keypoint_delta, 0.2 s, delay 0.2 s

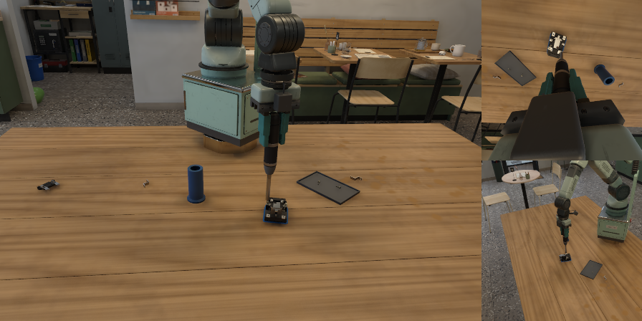R 79 310 722, 0 100 0, -93 0 -36, 30. Camera 508, 1 45 89, 100 -3 0

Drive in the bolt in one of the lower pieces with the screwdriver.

R500502500472500489529500511
